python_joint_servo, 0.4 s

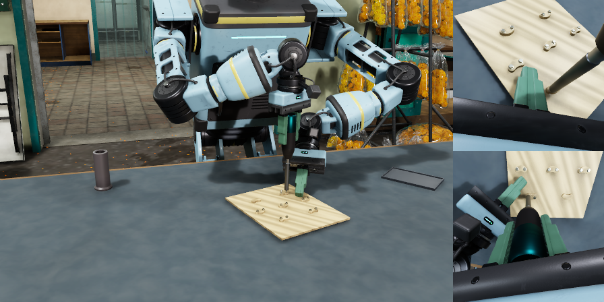R joints 90 9 -59 95 64 -115 43, 476 -19 162, -1 0 -100, 50 -86 0, 35. L joints 94 27 -110 112 -1 -58 -89, 500 9 22, 71 -41 -58, -50 -87 0, 0. Torso joints 411. Base. Camera 1534 -445 513, -92 23 -32, 24 97 0
right.servo_j([1.569, 0.163, -1.038, 1.659, 1.120, -2.014, 0.742])
right.gripper.move(0.035)
left.servo_j([1.633, 0.480, -1.916, 1.951, -0.015, -1.010, -1.556])
left.gripper.move(0.000)
torso.move(0.411)
base.move(0.000, 0.000, 0.000)

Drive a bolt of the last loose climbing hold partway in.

right.servo_j([1.561, 0.167, -1.044, 1.654, 1.111, -2.002, 0.734])
right.gripper.move(0.025)
left.servo_j([1.631, 0.477, -1.921, 1.940, -0.004, -1.003, -1.558])
